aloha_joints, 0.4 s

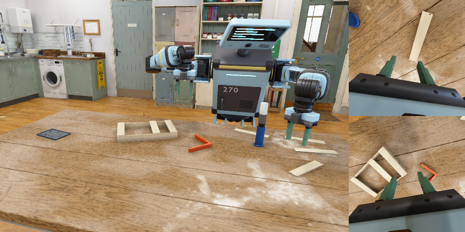R joints 130 59 -79 115 102 -105 57, 451 -290 232, 0 0 -100, 0 100 0, 56. L joints 125 18 -95 44 95 -90 161, 690 218 127, 0 -1 -100, 71 70 -1, 56. Torso joints 346. Base. Camera 1634 -64 491, -93 -22 -31, -23 97 2
[2.176, 0.312, -1.655, 0.765, 1.659, -1.567, 2.807, 0.51, 2.274, 1.035, -1.377, 1.999, 1.784, -1.831, 0.999, 0.51, 0.346, 0.000, 0.000, 0.000]

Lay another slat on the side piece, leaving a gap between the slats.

[2.176, 0.311, -1.655, 0.766, 1.659, -1.568, 2.808, 0.51, 2.273, 1.037, -1.377, 1.999, 1.784, -1.831, 0.996, 0.51, 0.346, 0.002, 0.032, 0.000]
